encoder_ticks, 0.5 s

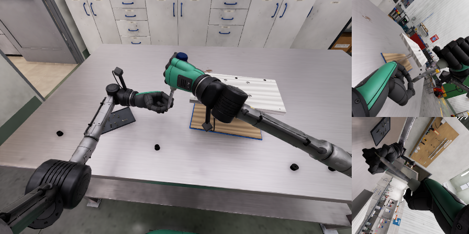R joints 60 35 -64 115 -4 -30 -21, 581 52 246, 99 10 -8, -9 99 10, 0, tips 35 64 103, 20 38 67, 6 36 67, -9 33 63, -22 31 60. L joints 44 13 -8 59 99 -97 7, 514 80 117, -69 -72 -3, -72 68 14, 0, tips 18 -40 106, 19 -53 107, 7 -45 63, -10 -43 56, -22 -41 51. Torso joints 205. Base. Head 6 39. Camera 159 9 490, 65 9 -75, 11 -99 -2
2728,2442,1320,3362,2002,1702,1808,0,35,64,103,20,38,67,6,36,67,-9,33,63,-22,31,60,2546,2198,1960,2721,3177,941,2124,0,18,-40,106,19,-53,107,7,-45,63,-10,-43,56,-22,-41,51,205,0,0,2048,2119,2490

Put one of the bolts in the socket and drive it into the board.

2746,2457,1307,3351,2026,1755,1799,0,34,65,102,21,44,56,5,44,60,-10,43,53,-22,40,49,2545,2199,1960,2722,3177,941,2124,0,19,-45,104,20,-49,104,7,-46,63,-10,-43,56,-22,-41,51,205,0,0,2048,2120,2490
